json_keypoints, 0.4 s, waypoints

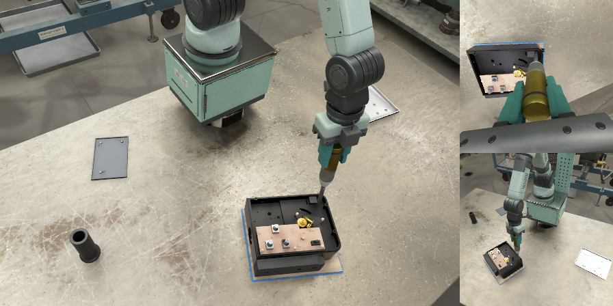R 453 -12 241, 16 4 -99, 31 95 9, 33. Camera 662 -489 829, -46 40 -80, 57 82 8
{"arm": {"points": [433.8, -16.8, 358.9, 445.0, -37.3, 238.3, 461.3, 12.5, 242.9]}}

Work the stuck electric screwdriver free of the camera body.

{"arm": {"points": [449.7, -21.6, 360.8, 459.0, -24.1, 240.8, 465.3, -5.2, 242.5]}}
